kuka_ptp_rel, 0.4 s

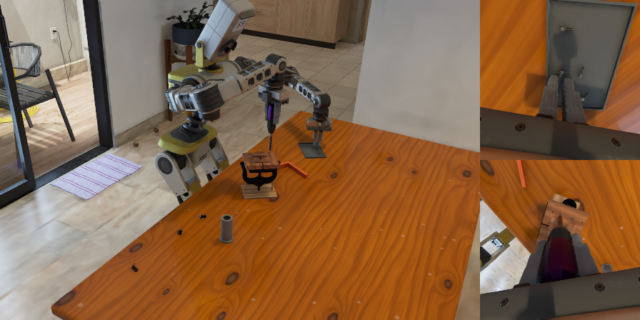R joints 113 35 -85 104 -67 102 1, 386 -111 305, 0 1 -100, 95 -32 0, 32. L joints 51 66 -62 104 -107 86 -27, 409 339 29, 0 0 -100, -88 -48 0, 8. Torso joints 352. Base. Camera 1086 -1568 993, -44 77 -47, 86 51 3

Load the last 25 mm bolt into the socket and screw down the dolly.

R: PTP_REL {A1 -0.37, A2 0.13, A3 -0.20, A4 0.36, A5 -0.37, A6 -0.37, A7 0.06}
R: GRIP(22.2)
L: PTP_REL {A1 -1.19, A2 -0.49, A3 -0.59, A4 -0.88, A5 -1.05, A6 -1.78, A7 -0.02}
L: GRIP(10.5)
